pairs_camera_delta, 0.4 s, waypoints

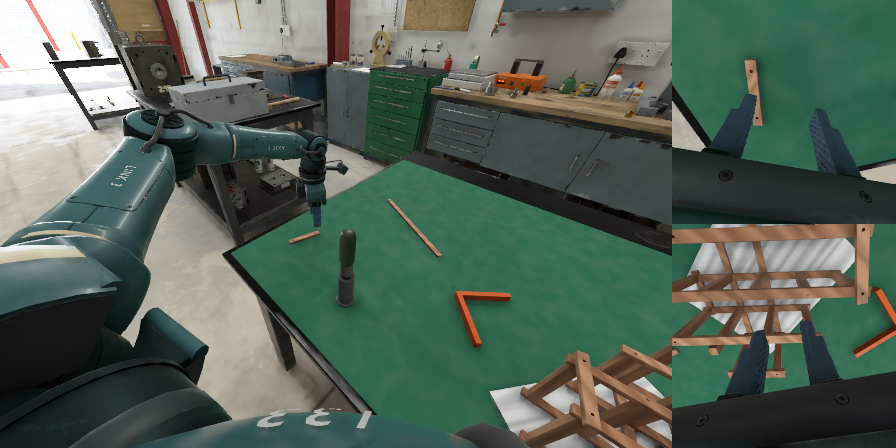R 438 156 241, 0 78 63, -86 -32 39, 30. L -59 -22 713, 0 77 64, 22 62 -75, 50. Base. Head 30 39. Camera 546, 0 -77 -63

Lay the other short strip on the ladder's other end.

R: position x=+0 y=+0 z=+0 | L: position x=-33 y=+12 z=+49 rotation rx=-0.1 ry=-11.9 rz=-9.9 | base forward=+0 left=+0 turn_left=+0.0
